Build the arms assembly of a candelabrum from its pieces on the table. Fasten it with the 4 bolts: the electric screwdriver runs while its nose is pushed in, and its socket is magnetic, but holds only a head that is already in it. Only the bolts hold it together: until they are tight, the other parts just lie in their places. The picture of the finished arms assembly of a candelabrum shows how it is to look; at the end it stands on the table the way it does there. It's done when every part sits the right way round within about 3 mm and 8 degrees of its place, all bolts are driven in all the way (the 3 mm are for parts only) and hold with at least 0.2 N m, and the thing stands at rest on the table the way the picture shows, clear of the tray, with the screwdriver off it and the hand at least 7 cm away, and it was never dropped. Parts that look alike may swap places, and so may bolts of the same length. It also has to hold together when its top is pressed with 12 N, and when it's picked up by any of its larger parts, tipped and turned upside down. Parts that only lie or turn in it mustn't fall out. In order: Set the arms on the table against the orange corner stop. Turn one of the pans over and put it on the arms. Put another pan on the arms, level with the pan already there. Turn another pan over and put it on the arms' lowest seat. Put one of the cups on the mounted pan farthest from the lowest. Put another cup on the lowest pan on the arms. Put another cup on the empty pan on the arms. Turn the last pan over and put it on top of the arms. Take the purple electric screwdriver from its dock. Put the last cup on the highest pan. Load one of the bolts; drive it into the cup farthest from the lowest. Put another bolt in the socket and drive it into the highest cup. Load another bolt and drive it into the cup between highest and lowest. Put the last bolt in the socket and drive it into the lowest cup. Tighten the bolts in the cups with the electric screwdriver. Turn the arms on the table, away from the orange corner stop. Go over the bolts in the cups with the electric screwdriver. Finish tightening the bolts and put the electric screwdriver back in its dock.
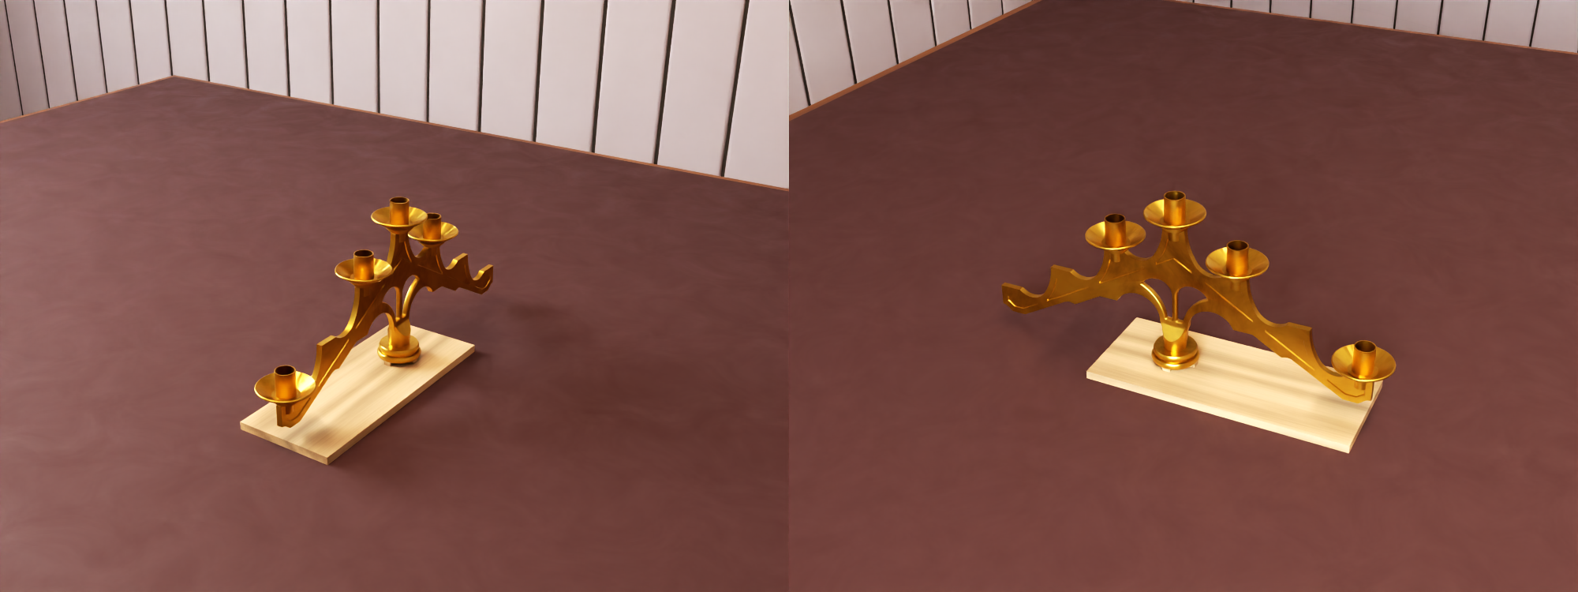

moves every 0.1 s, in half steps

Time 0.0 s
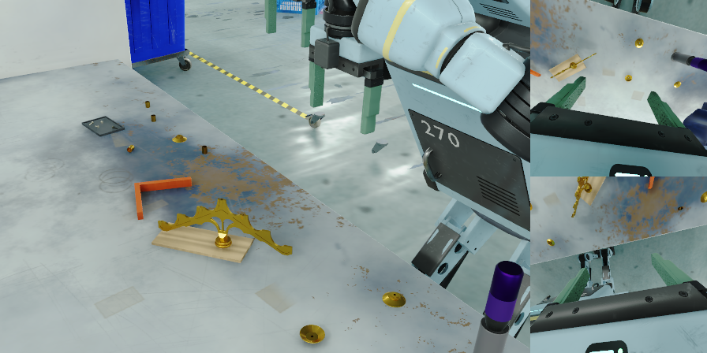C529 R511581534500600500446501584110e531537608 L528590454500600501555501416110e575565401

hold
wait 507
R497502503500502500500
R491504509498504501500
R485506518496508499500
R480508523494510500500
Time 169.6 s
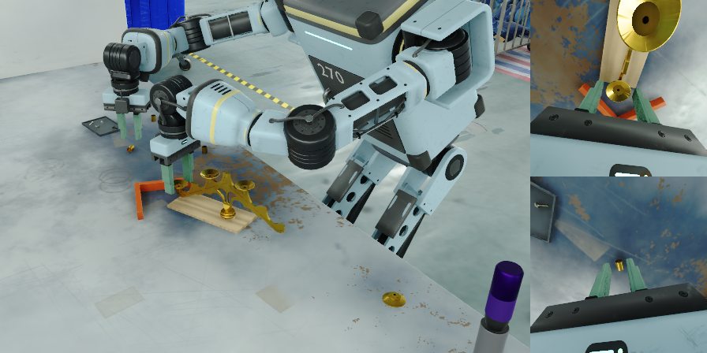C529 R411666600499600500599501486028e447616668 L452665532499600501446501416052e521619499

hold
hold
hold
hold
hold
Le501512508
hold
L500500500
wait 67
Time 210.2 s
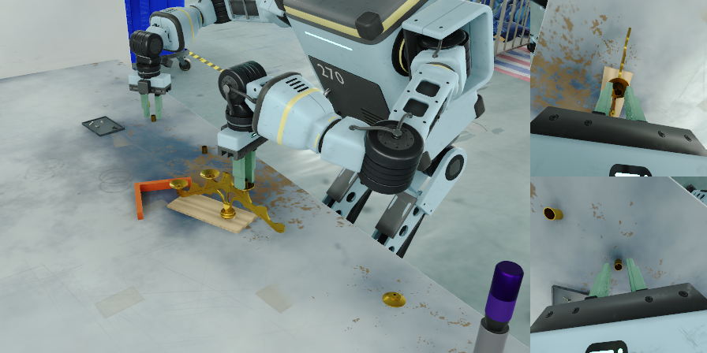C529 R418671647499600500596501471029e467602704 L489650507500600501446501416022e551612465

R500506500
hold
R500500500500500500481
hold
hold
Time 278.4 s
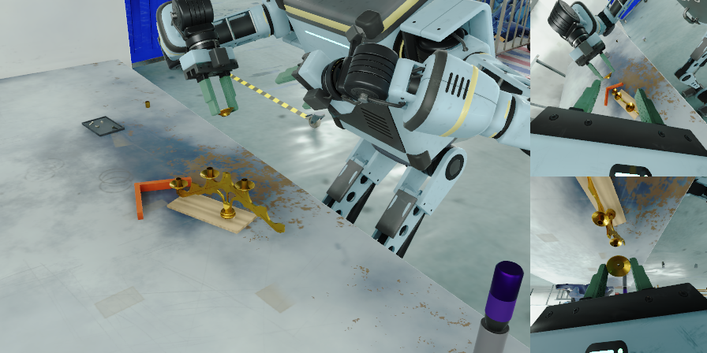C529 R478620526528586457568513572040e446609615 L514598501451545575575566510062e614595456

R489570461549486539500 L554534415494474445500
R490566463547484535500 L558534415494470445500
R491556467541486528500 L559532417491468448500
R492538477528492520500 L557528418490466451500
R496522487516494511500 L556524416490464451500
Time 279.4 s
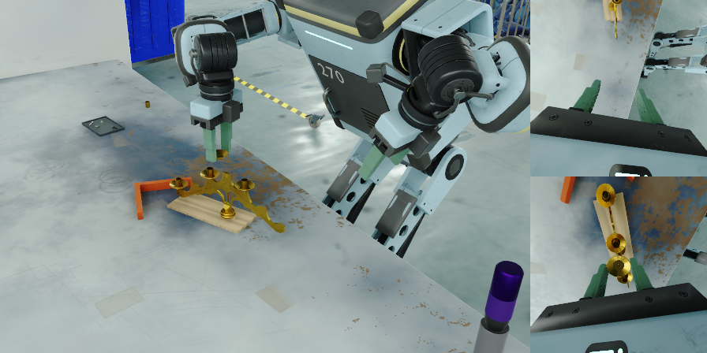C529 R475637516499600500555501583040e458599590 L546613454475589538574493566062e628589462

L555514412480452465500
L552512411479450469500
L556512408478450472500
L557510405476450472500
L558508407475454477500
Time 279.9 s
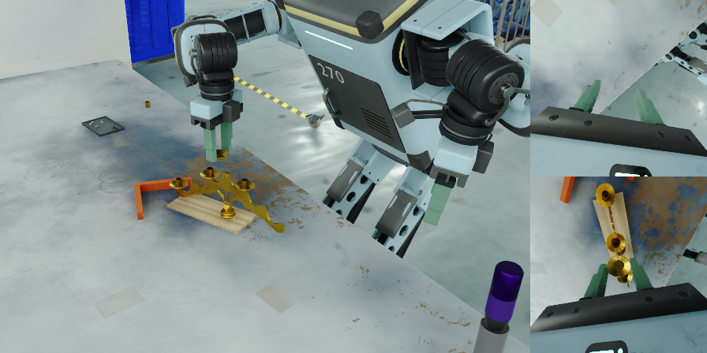C529 R475637516500600499555501583040e458599590 L561616432490598515537490592062e629588462

L554506410480464484500
L553506413484476491500
L548504417490488495500
L542502429
L526502451
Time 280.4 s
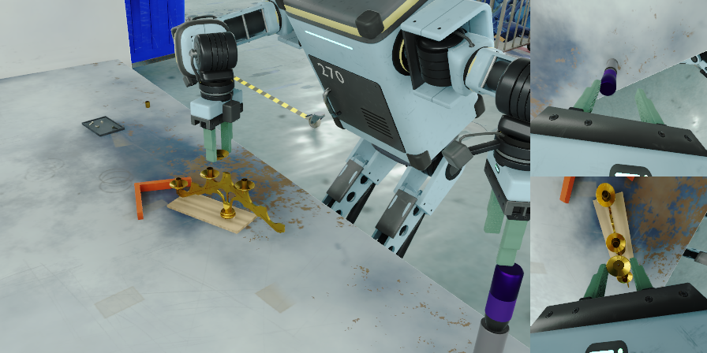C529 R475637516500600499555501583040e458599590 L576617409500600501511499599062e627589461

L514502472
L504500488
hold
L497500499
hold
hold
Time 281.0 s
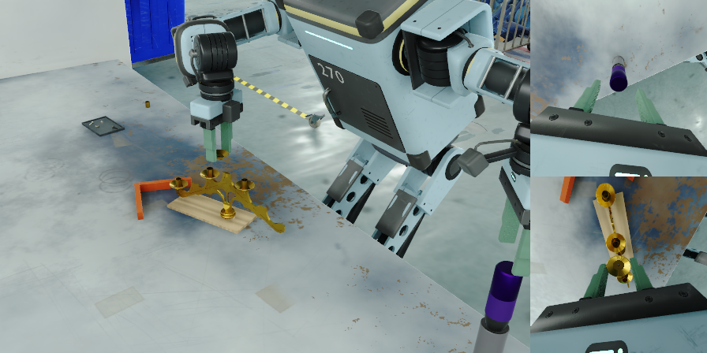C529 R475637516500600499555501583040e458599590 L579618404500600500512500599062e626589460

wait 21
R502502499
R505504496
R511510494
R514516491
R515518489
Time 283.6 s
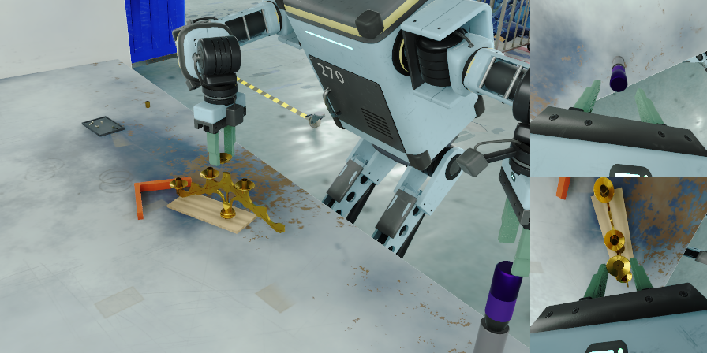C529 R477639515500600499555501583040e459600589 L579618404500600500512500599062e626589460

R514520491
R509520495
R504516499
R500510500
R500506500
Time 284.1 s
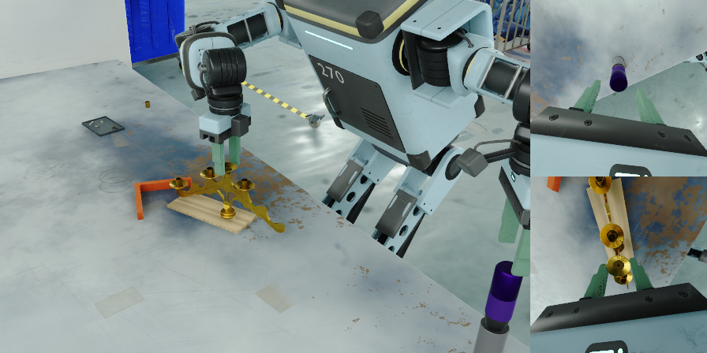C529 R479644514500600500555501583040e461602588 L579618404500600500512500599062e626589460

R500504500
hold
hold
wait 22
R500500500500500500514
R500500500500500500512
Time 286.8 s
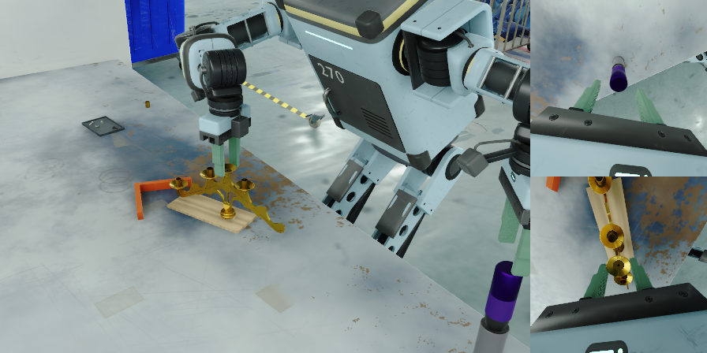C529 R479644514500600499555501583042e461603588 L579618404500600500512500599062e626589460

hold
hold
hold
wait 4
Re508522497
hold
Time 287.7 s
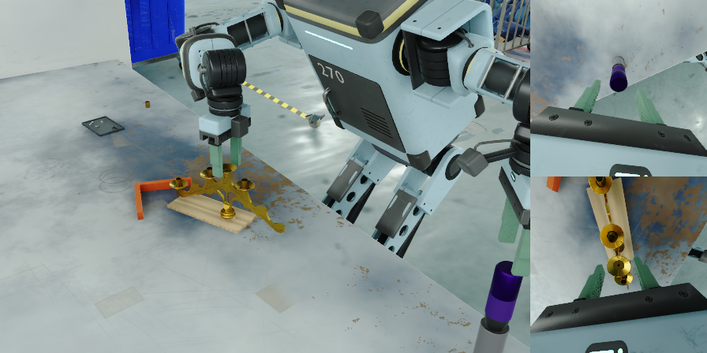C529 R479644514500600499555501583052e461605588 L579618404500600500512500599062e626589460

hold
hold
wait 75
R499496498
R497488499
R494478508e489484506
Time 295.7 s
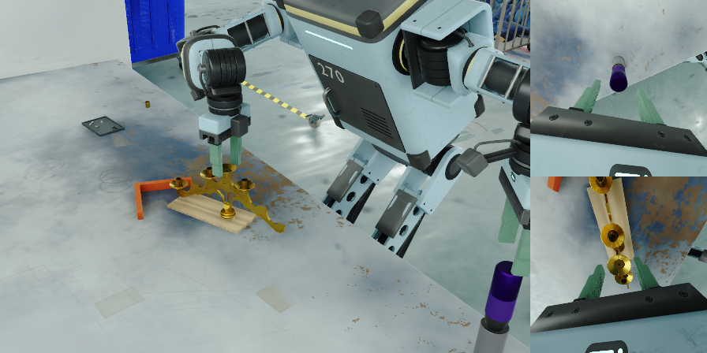C529 R479643514500600499555501583052e462605587 L579618404500600500512500599062e626589460

R489472525500502500500e477472520
R481478544500508500500e463466542
R475492565500512500500e452474565
R471508583500514500476
R467510591500516500500
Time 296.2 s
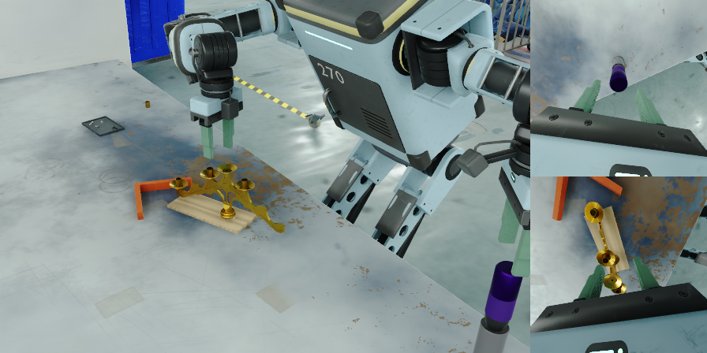C529 R474640525499600499560501580052e451600601 L579618404500600500512500599062e626589460

R464514594501516497500e461516593
R459520598501516497500
R458520601502516499500
R461518597502516499500
R460514595500516500500e485506602
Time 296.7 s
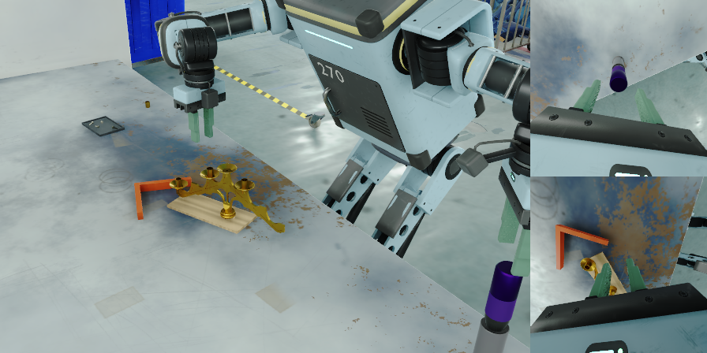C529 R462644554500600499573501568028e442604627 L579618404500600500512500599062e626589460

R460514594500516500500
R460512594502516499500
R457510592502516499500
R459510592500516500500
R461512593500516500500e518492599
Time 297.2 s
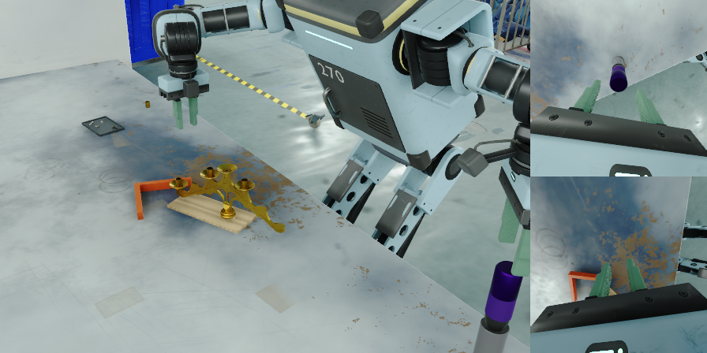C529 R450648580499600499583501556028e442605656 L579618404500600500512500599062e626589460

R462514595502516499500
R460516595502516499500
R461516597500516500500
R463514597500514500500
R461514593500516500500
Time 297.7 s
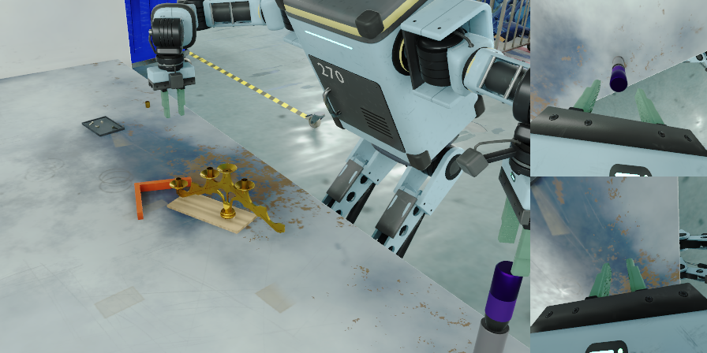C529 R440651604500600499589501545028e450602682 L579618404500600500512500599062e626589460

R457518592500516500500
R457522592502516499500
R461522591502516499500
R461518593501516502500
R459514598501516502500
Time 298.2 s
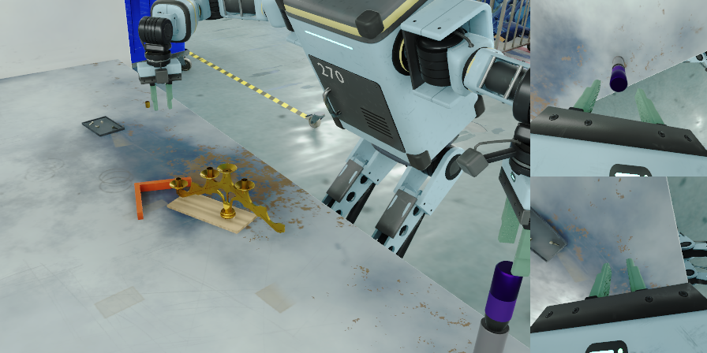C529 R428657629500600500595500531028e462597700 L579618404500600500512500599062e626589460

R460512600500516500500
R460512600500516500500
R459514598500516500500
R459516598500516500500
R462518595500516500500
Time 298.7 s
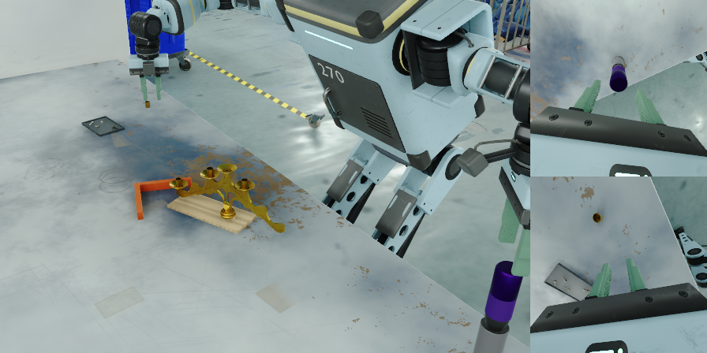C529 R416660656500600499599500516028e472592709 L579618404500600500512500599062e626589460

R465516590501514502500
R473512570501510502500
R484508546502508499500
R491504524
hold
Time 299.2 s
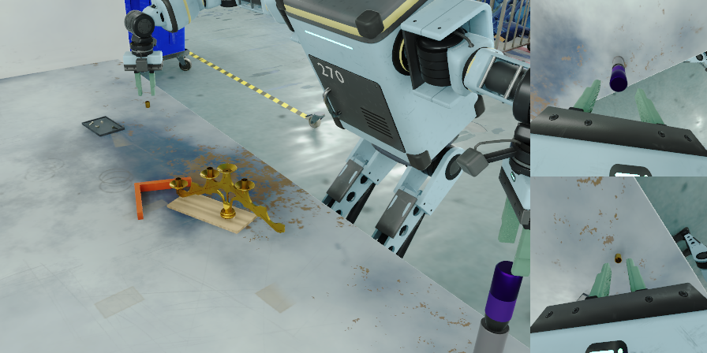C529 R408664675500600500600500505028e474590710 L579618404500600500512500599062e626589460

hold
R500500500
hold
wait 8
L499504498
L499512498
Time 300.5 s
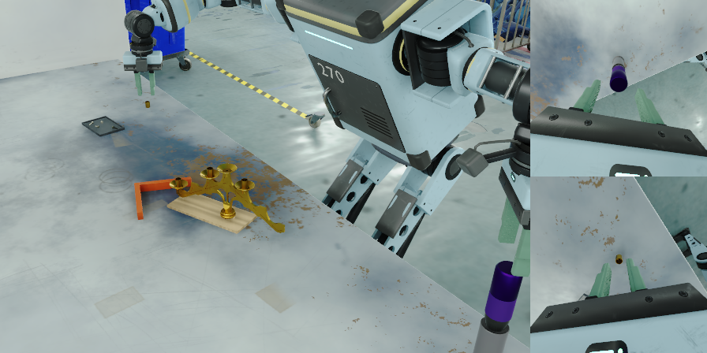C529 R408664675500600500600500505028e474590710 L579618404500600500512500599062e626589460

L501526497
L502538499
L502548499
L500552500
L500554500
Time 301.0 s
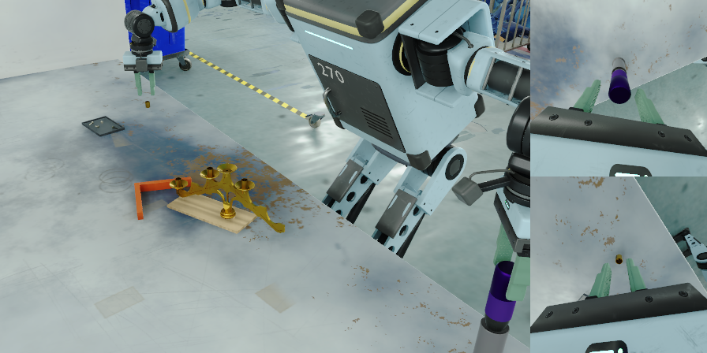C529 R408664675500600500600500505028e474590710 L579627403500600500512500599062e628589462

L498552501
L498542501
L500528500
L502514499
hold
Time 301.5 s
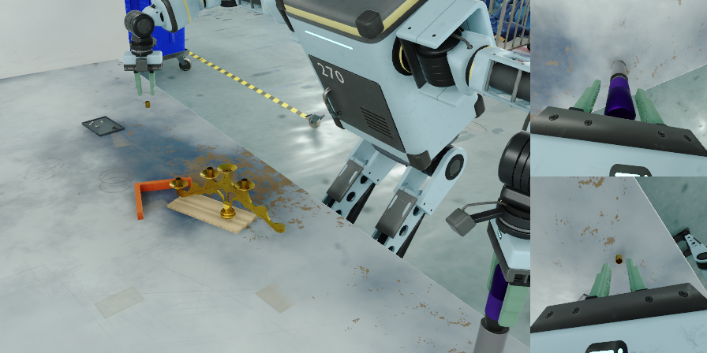C529 R408664675500600500600500505028e474590710 L579638403500600500512500599062e630589462

hold
L500500500500500500460
L500500500500500500460
L500500500500500500460
L500500500500500500461
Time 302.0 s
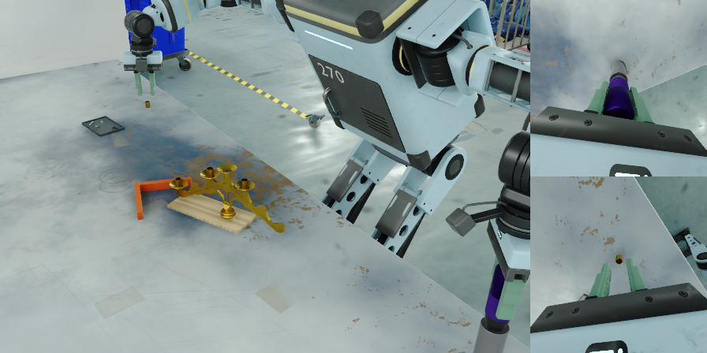C529 R408664675500600500600500505028e474590710 L579638404500600500512500599036e630589462

hold
hold
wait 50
R500504500
R501512497
R501520497
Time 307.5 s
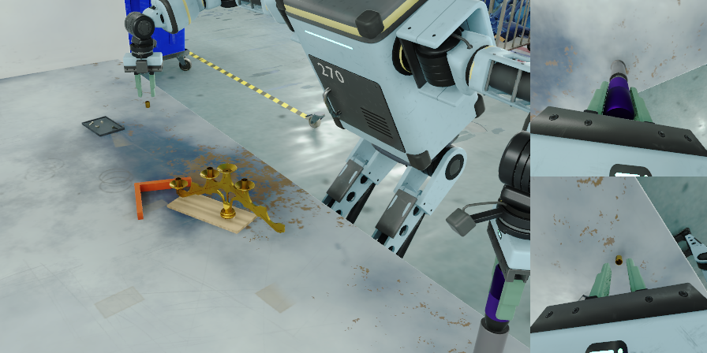C529 R408665675500600500600500505028e474591710 L579638404500600501512499599036e630589462

R501526497
R501528497
R501524497
R500514500
R500506500
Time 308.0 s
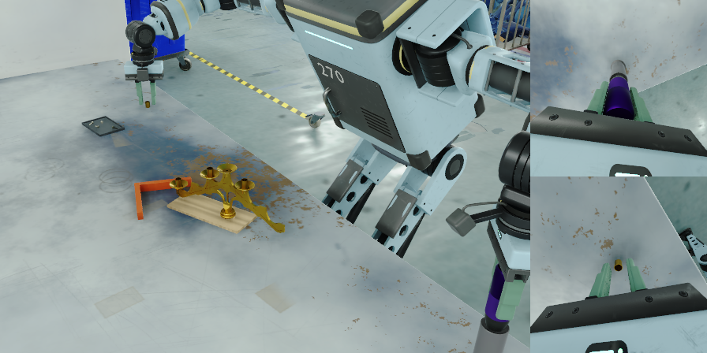C529 R408671675500600500600500505028e473592709 L579638404500600501512499599036e630589462

R500502500
R500502500500500500481
hold
hold
hold
hold
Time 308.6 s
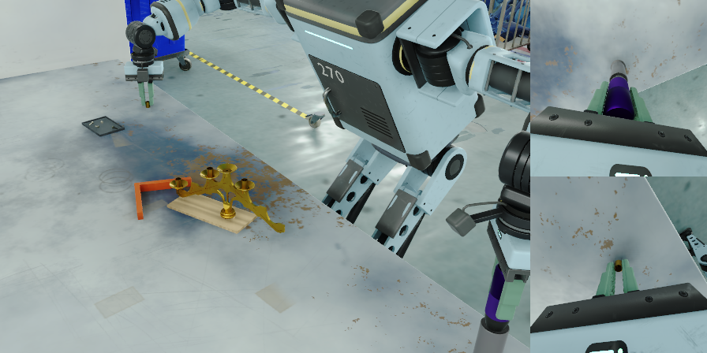C529 R408672675500600500600500505013e473592709 L579638404500600501512499599036e630589462

R500498500500500500495
hold
hold
R500500500
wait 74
L499498498
R500494500 L499490498
R501486497 L500474500
R505476490 L501448502
R509470476500496500500 L501426504
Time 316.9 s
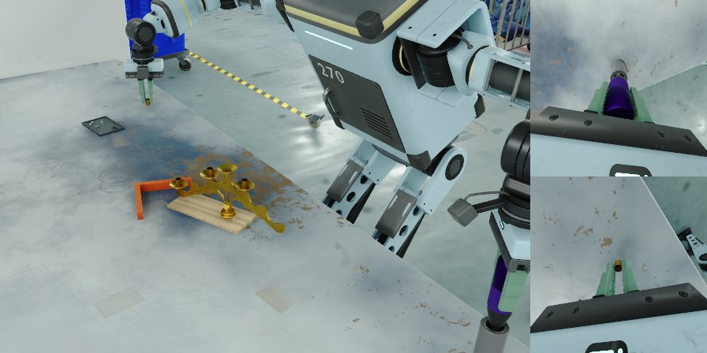C529 R409668674500600500600500505013e474591710 L579633404500600500512500599036e630589462

R520468451500492500500 L501412504
R527472434500490500500 L503410503
R522484446500490500500 L503438503
R515494468 L499468503500502500500
R510496480498496501500 L496482501
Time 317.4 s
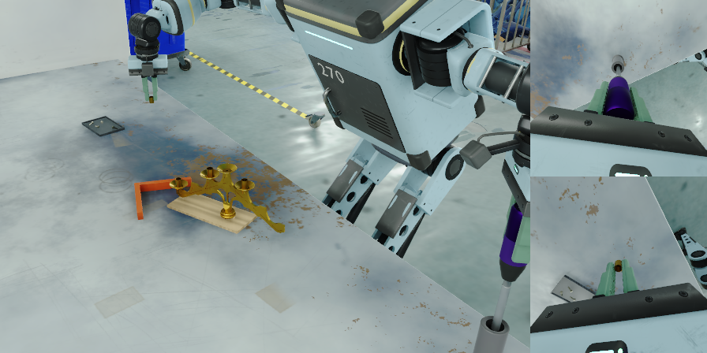C529 R414663661499600500599501512013e473591709 L580615404500600500513500599036e625589460

R508498480498496501500 L496484501500502500500
R508498480500496500500 L497484503500504500500e497492499
R508498480 L496482501
R508498480500496500500 L496482501500502500500e498486501
R510500480e494512496 L497486503500502500500
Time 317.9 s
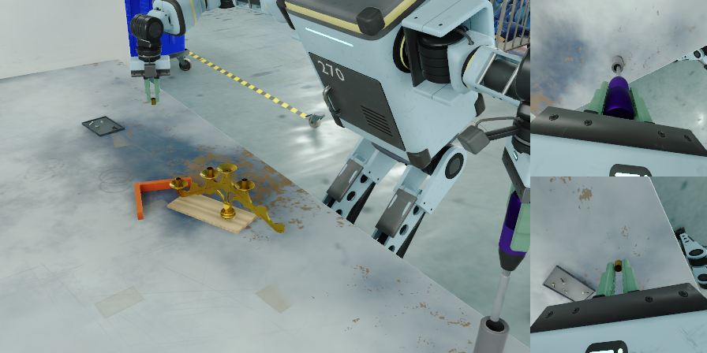C529 R417662656499600500599501516013e472591708 L579611405500600500515500599036e624588460

R509496476500496500500 L497484503500504500500e503484501
R522490451499490498500e485518488 L489482516500520500500
R530478420500486500500 L475492532499538503500e510490505
R542484406502484499500 L464522544500552500500
R537474401500484500500 L457528548500560500500
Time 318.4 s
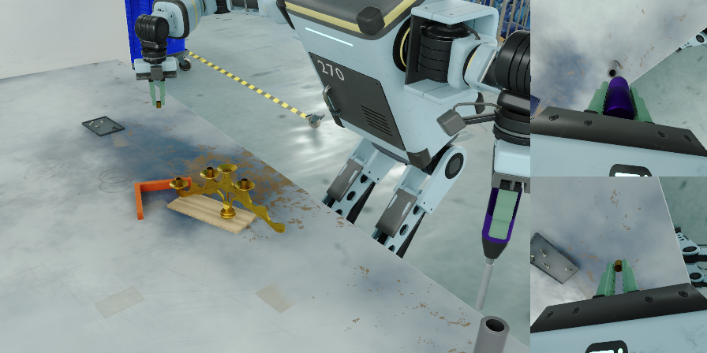C529 R424658639499600500597501525013e466595704 L573611411499600499540501592036e626586460

R541482402499484498500 L454532551502564499500
R537482403498484501500e451528447 L455524549500566500500
R537482403500484500500 L454518551501566502500e496506499
R537478403500484500500e451526430 L453512554502564499500
R536480406498484501500 L451506554500564500500e490490495
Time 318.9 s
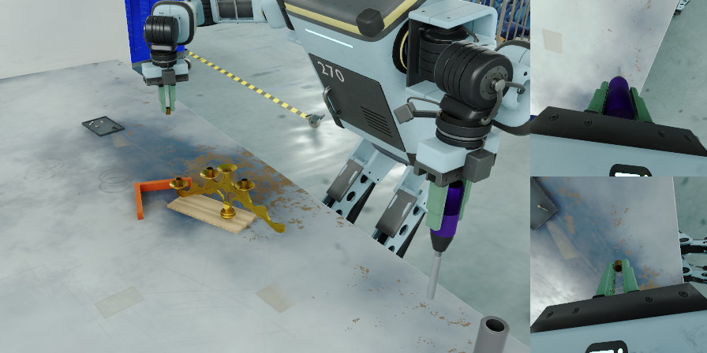C529 R435652613499600500592501540013e454603687 L561617425499600500586501551036e625588460

R539488409499484498500 L453506556500566500500
R539480407499484498500 L456496557501566502500
R542484406500484500500 L458498556502564499500e478494492
R542482406500484500500e465516402 L456490552500564500500
R542484406500484500500 L454486551500564500500e469490489
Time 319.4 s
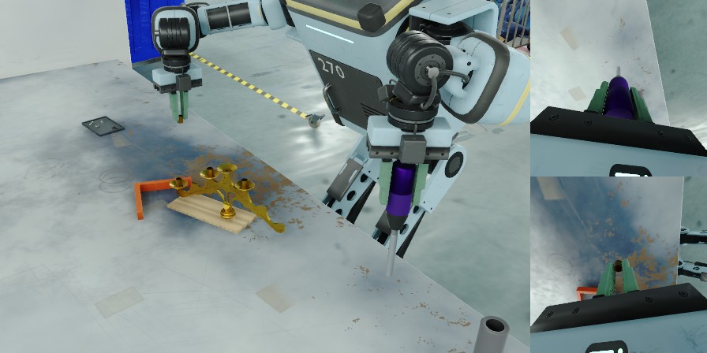C529 R447648587499600500585501553013e444607663 L549618440499600500600501491036e620587458

R544484403500484500500e473502395 L454482553502564499500
R536476399496484501500e477480394 L454472553501564502500e465476491
R539486403499484498500 L458476552502566499500
R538474399498484501500e497462396 L451452554499572503500
R540484405500484500500 L454454558498560501500
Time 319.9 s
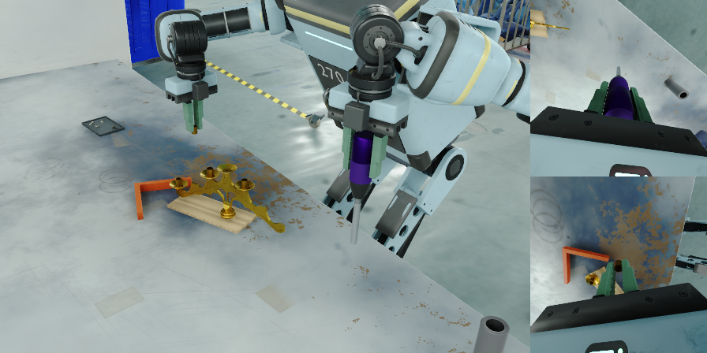C529 R459643560500600500575500566013e441603633 L536611454499600500575501434036e609582455

R540486405498484501500e513474401 L456456557500548500500
R542488404500484500500 L456454552500532500500
R543482401498484501500 L460452549500518500500
R544482403497484499500 L470462537502508499500e461470503
R540482406498484501500 L482476523
